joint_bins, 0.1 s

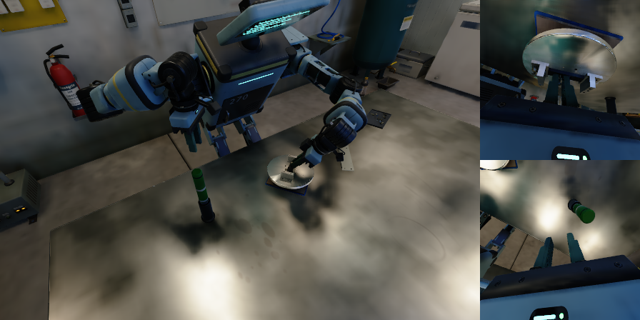R joints 153 71 -92 114 110 -110 1, 413 -370 267, 0 0 -100, 72 -69 0, 28. L joints 109 9 -78 70 -71 93 96, 489 -38 71, -48 -32 -82, 57 -82 -1, 8. Torso joints 322. Base. Camera 934 -509 674, -65 35 -68, 52 86 -5

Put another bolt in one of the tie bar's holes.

128 128 128 128 128 128 128 65 128 128 128 129 128 128 129 0 128 128 128 128
